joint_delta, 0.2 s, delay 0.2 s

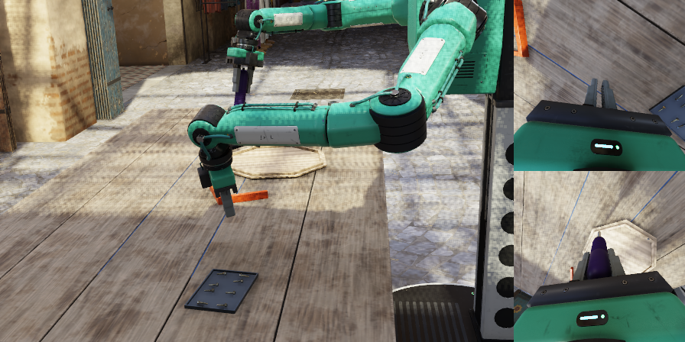R joints 81 43 -81 96 -96 79 -83, 649 -186 213, 15 19 -97, -69 -68 -24, 33. L joints 40 62 -43 83 86 -89 31, 561 487 79, -8 -28 -96, -36 90 -24, 9. Torso joints 645. Base. Camera 268 1773 589, 17 -94 -31, -99 -16 -5

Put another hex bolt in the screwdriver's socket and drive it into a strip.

R501500501501500500500490 L510526496418445514290501 B500500500
